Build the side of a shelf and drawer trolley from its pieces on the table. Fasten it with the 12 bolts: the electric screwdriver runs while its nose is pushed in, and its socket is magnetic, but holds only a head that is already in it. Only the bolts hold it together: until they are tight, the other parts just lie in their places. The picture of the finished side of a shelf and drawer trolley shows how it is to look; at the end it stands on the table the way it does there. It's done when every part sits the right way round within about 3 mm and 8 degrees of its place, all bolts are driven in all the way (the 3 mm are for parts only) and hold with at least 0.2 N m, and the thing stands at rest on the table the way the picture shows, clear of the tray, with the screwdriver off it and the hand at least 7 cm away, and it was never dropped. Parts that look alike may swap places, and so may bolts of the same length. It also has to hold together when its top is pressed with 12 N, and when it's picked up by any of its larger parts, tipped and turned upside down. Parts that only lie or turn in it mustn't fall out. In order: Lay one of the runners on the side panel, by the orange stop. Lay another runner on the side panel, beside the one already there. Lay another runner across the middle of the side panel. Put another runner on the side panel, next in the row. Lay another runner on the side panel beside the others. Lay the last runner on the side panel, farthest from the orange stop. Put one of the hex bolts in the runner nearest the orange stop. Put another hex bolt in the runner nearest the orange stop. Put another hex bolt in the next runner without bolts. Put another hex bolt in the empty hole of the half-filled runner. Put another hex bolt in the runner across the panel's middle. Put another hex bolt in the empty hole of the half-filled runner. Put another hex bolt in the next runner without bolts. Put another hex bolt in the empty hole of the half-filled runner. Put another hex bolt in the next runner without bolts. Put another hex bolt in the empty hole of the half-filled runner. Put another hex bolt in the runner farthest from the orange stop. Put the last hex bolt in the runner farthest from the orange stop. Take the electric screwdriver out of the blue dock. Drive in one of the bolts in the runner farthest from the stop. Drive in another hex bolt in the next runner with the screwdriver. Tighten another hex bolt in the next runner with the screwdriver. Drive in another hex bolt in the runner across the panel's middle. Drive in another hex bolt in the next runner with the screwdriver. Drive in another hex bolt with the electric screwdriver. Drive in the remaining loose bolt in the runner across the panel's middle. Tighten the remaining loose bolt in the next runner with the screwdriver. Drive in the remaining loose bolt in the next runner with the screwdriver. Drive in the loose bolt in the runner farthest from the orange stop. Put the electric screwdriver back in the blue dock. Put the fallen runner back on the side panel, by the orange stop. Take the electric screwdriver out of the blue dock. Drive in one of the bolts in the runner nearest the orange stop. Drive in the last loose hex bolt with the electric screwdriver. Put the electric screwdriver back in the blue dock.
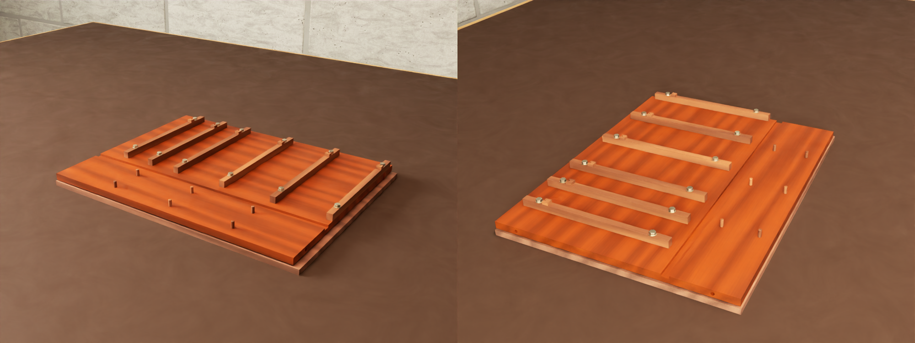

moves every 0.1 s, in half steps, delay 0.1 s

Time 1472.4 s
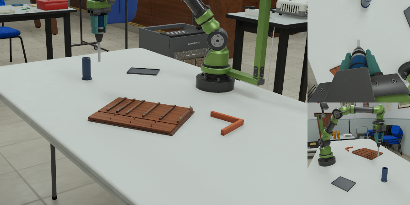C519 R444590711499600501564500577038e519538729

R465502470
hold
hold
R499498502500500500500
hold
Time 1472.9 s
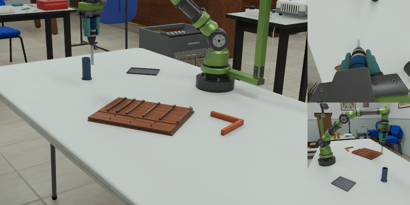C519 R439590705500600500564501577038e514543725

hold
hold
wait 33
R504500495
R522502465
R544506431
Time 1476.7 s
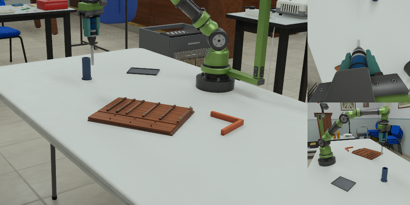C519 R439591704500600500564500577038e514543725

R556510416
R561512415
R564512418e531476486
R565510421
R571510424
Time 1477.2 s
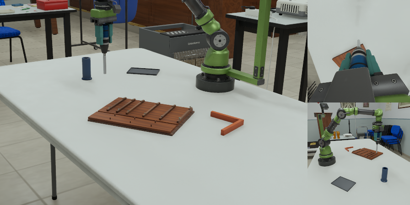C519 R455594682500600500564500577038e523535721

R576512428
R577512430
R579512431
R585512434
R587514441
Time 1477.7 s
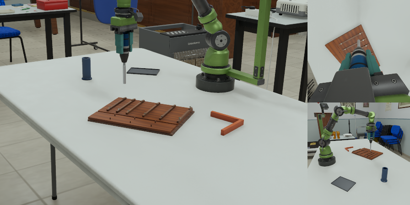C519 R476598662500600500564500577038e532530716

R589514448e529486493
R589514454
R592516461
R596518466
R601518472
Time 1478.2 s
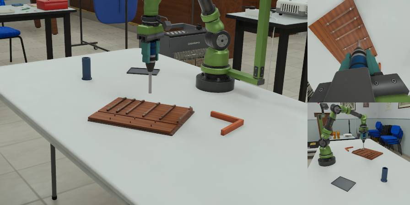C519 R501603650500600500564500577038e541526713

R602516474
R600514482
R594512491
R580508495
R564506495
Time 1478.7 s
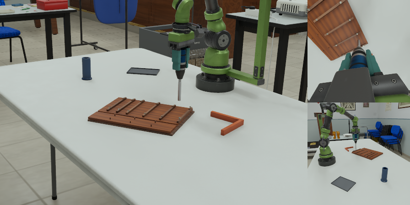C519 R528608645500600500564500577038e551522713

R534504497
hold
hold
R500498500
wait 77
R492504500
R484510500
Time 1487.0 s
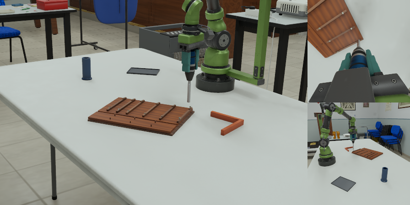C519 R534609644500600500564500577038e554521713

R481516501
R485518500
R490518499
R496514499
R498512499
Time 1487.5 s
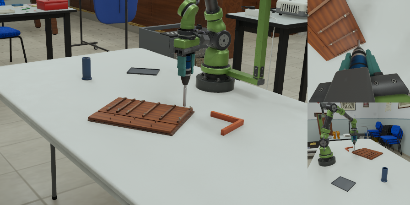C519 R530614644500600500564500577038e550523711

R500508500
R500504500
R500502500
R500502500
hold
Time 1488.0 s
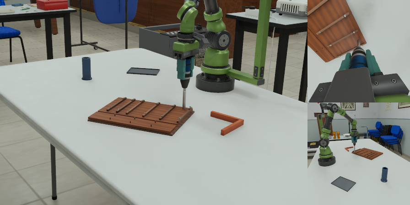C519 R530616644500600500564500577038e550523711

R500500500
hold
hold
hold
hold
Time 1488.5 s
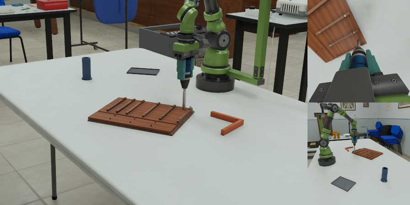C519 R530616644500600500564500577038e550523711

hold
hold
hold
hold
hold
hold
hold
hold
hold
hold
hold
hold
hold
hold
hold
hold
R500500500
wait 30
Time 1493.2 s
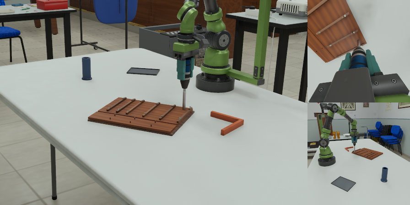C519 R530616644500600500564500577038e550523711

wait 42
R502494501
R502484501
R501472498
R501466498
R513470497
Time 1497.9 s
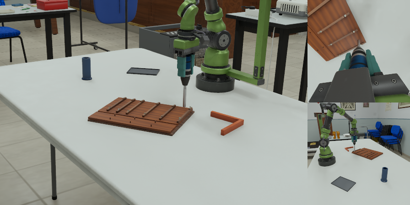C519 R531612644500600500564500577038e551523711

R526476495
R522486496
hold
R500498500
hold
hold
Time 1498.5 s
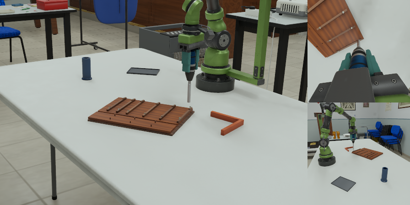C519 R534608643500600500564500577038e554522713

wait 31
R501500498
R505502495
R508506492
R507508489e485504494
R504508493
R501504496
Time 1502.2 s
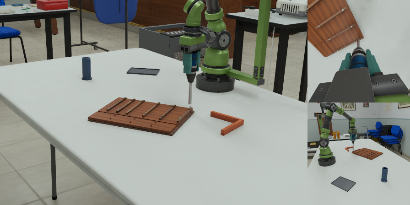C519 R536610642500600500564500577038e552523711

R501504498
R500502500
R500502500
R500502500
hold
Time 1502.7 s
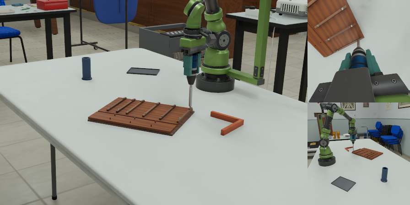C519 R536612641500600500564500577038e551523711

R499500502
R499500502
hold
hold
R499500502
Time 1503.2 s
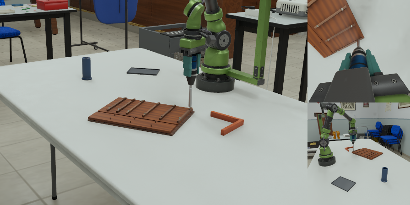C519 R536612642500600500564500577038e551523711

R499500502500486500500
R501502502500446500500
R502502501500408500500
R500502500500394500500
R498502499500406500500
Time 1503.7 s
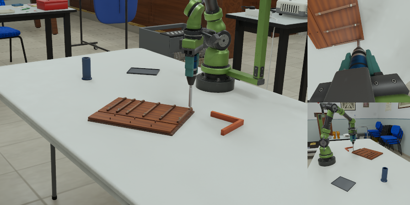C519 R536612642500600500532500595038e550523711

R498502499500446500500
R500502500500482500500
hold
hold
hold
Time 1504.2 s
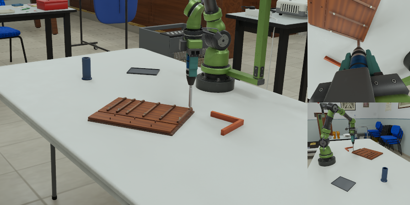C519 R536612642500600500488500599038e549523712

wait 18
R500498500
R500492500
R500484500
R498480499
R492484498
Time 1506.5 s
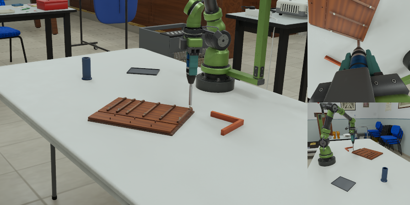C519 R536610642500600500488500599038e550523712

R484490498
R484494500
hold
hold
hold
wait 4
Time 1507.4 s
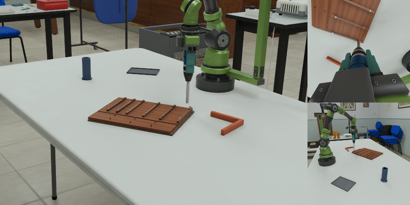C519 R533609641500600500488500599038e549523712

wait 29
R504502501
R510504501e495502503
R512506501
R508508502
R506508502
R502506501
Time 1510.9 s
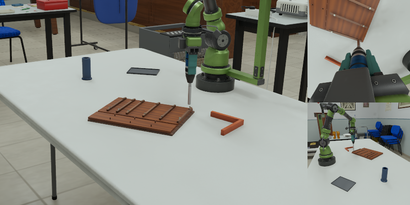C519 R535611642500600500488500599038e549523713

R500504500
R500502500
R500502500
hold
R500500500
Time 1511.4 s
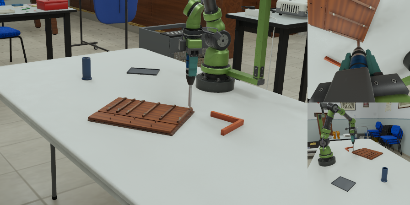C519 R535612642500600500488500599038e548523712

R500500500
R500500500
hold
hold
R500498500500506500500
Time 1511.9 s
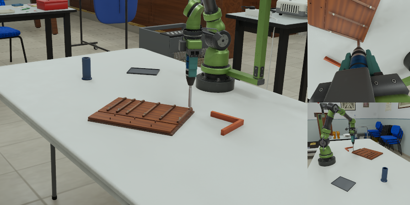C519 R535613642500600500488500599038e548523712

R500498500500542500500
R502500501500582500500
R502500501500602500500
R500498500500602500500
R500498500500568500500
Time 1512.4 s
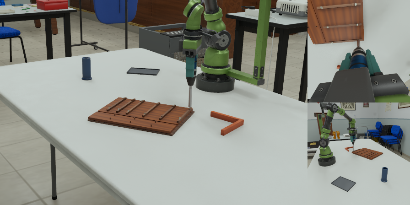C519 R536613642500600500538500592038e551523711

R500498500500526500500
hold
hold
hold
hold
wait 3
